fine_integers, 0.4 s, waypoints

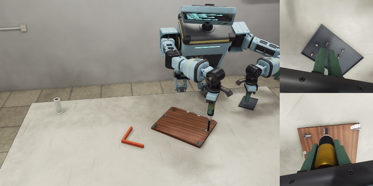R 665 -115 170, 0 1 -100, 86 -51 0, 35. L 408 224 45, 0 0 -100, -98 22 0, 8. Base. Camera 1791 -573 995, -85 6 -52, 8 100 -3
66485,-11504,17013,-27297,-15471,-59,3471,40840,22390,4465,19573,-24513,12,846,0,0,0

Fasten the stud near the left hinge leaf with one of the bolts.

66485,-11508,16525,-27259,-15465,-18,2476,40929,22227,2861,19154,-24943,-51,923,9,-19,-1
